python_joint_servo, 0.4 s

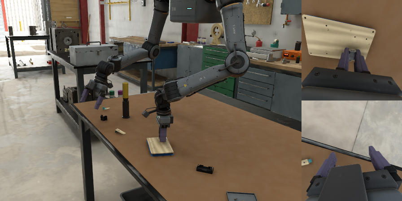R joints 2 15 -17 87 -13 -56 3, 522 -219 130, 47 3 -88, 45 -87 22, 94. L joints 2 27 -41 86 -47 -59 -114, 294 167 31, 0 -3 -100, -35 -93 2, 19. Torso joints 628. Base. Camera 944 1218 594, -47 -84 -29, -87 49 1
right.servo_j([0.043, 0.270, -0.299, 1.511, -0.222, -0.977, 0.058])
right.gripper.move(0.094)
left.servo_j([0.029, 0.468, -0.710, 1.500, -0.823, -1.033, -1.993])
left.gripper.move(0.019)
torso.move(0.628)
base.move(0.000, 0.000, 0.000)

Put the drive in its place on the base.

right.servo_j([0.043, 0.271, -0.298, 1.512, -0.223, -0.977, 0.058])
left.servo_j([0.036, 0.468, -0.728, 1.482, -0.795, -1.019, -2.007])
left.gripper.move(0.011)
